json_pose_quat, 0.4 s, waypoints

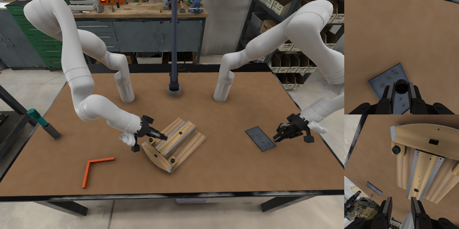R 499 -75 181, -14 65 -75, -61 -65 -45, 31. L 473 512 112, 9 -40 -91, -7 -92 40, 21. Camera 879 -33 772, -65 1 -76, 2 100 0
{"right": {"position": [0.499, -0.075, 0.181], "rotation": [0.308, -0.892, 0.281, 0.174], "gripper": 0.031}, "left": {"position": [0.473, 0.512, 0.112], "rotation": [0.204, 0.977, -0.025, 0.049], "gripper": 0.021}}

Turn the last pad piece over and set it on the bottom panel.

{"right": {"position": [0.536, -0.040, 0.209], "rotation": [0.497, -0.806, 0.205, 0.249]}, "left": {"position": [0.485, 0.418, 0.134], "rotation": [0.338, 0.930, -0.097, 0.108], "gripper": 0.017}}
